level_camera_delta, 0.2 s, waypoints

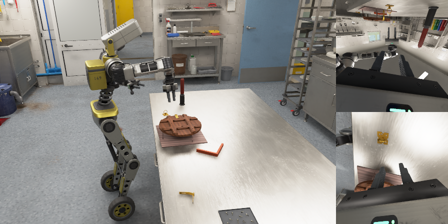R 17 795 1926, 11 98 -19, 75 5 66, 38. L -239 776 2195, 69 -7 -72, 70 -16 69, 40. Base. Camera 926, -1 42 91, 100 1 0

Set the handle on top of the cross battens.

R491512505502474507495 L500500500 B500500500
